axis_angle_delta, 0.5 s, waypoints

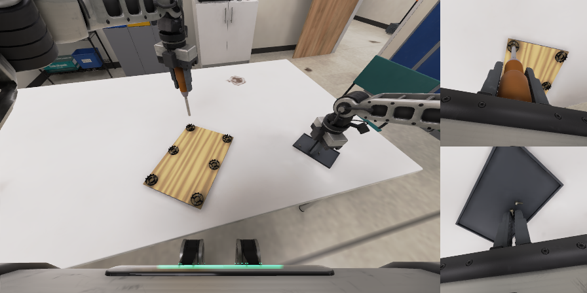R 452 -359 15, 0 0 -100, -100 -5 0, 7. L 589 125 201, 0 0 -100, -39 -92 0, 37. Base. Head 0 52. Camera 115 0 470, 62 0 -79, 0 -100 0

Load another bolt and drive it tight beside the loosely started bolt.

right position: 0.0 0.0 0.0; gripper: 1.0
left position: 0.0 0.0 0.1; gripper: 2.7
head: 0.1 -0.1
